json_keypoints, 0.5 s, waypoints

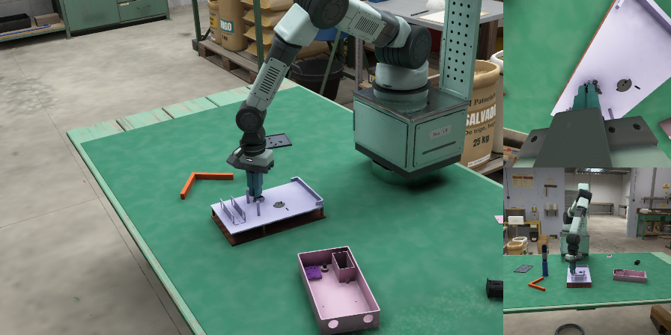R 476 -51 66, 2 -2 -100, -60 80 -3, 5. Camera 1069 1182 854, -38 -80 -46, -88 46 -8
{"arm": {"points": [473.5, -49.4, 186.2, 483.6, -61.4, 66.5, 468.4, -41.3, 65.9]}}

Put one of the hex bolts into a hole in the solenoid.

{"arm": {"points": [473.4, -49.4, 184.2, 482.1, -59.3, 64.4, 469.9, -43.3, 63.9]}}
